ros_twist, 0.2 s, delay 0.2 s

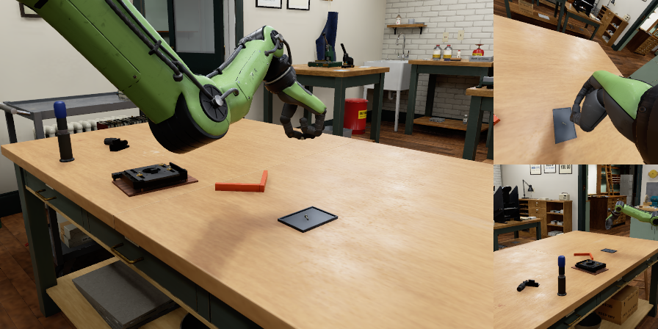R 575 -414 177, 12 11 -99, 42 -90 -5, 0, tips 18 41 106, 19 54 108, 7 44 70, -10 41 63. Base. Camera -289 -584 389, 91 31 -29, 32 -95 -1

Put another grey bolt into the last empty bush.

twist: {linear: {x: -0.013, y: 0.004, z: 0.064}, angular: {x: 0.02, y: 0.01, z: -0.08}}
gripper: {position: 0.000}
thumb: {thumb_x: 0.000, thumb_y: 0.000, thumb_z: 0.000}
index: {index_x: 0.000, index_y: 0.000, index_z: 0.000}
middle: {middle_x: 0.000, middle_y: 0.000, middle_z: 0.000}
ring: {ring_x: 0.000, ring_y: 0.000, ring_z: 0.000}
cmd_vel: {linear: {x: 0.000, y: 0.000}, angular: {z: 0.00}}
